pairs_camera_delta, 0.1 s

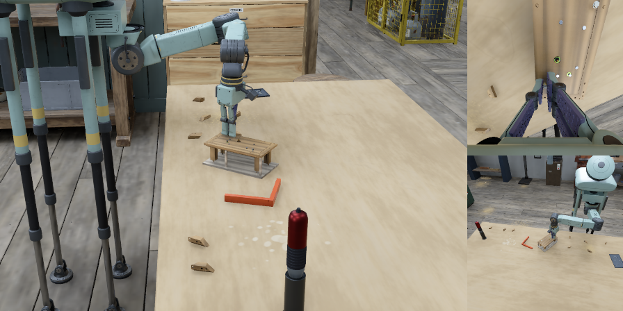R -10 -79 1812, -3 91 42, -50 35 -79, 6. Base. Camera 760, 0 -91 -41

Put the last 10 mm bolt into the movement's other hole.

position x=+1 y=+2 z=+1 rotation rx=+0.2 ry=+0.0 rz=+0.1 grip=-6 | base forward=+0 left=+0 turn_left=+0.0
